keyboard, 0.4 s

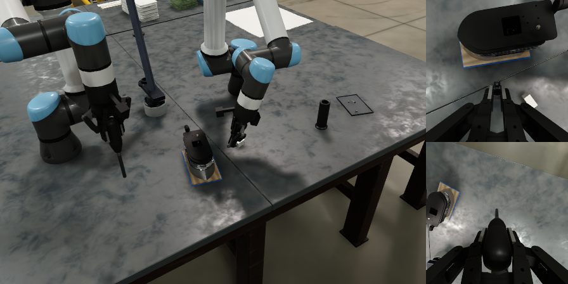R -292 548 760, -1 100 0, -71 -1 -70, 35. L 30 770 983, -34 94 -3, -9 0 100, 12. Camera 865, -3 62 78, 100 5 0

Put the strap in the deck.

R> x35 L> a74 r34 w31 q5 x11
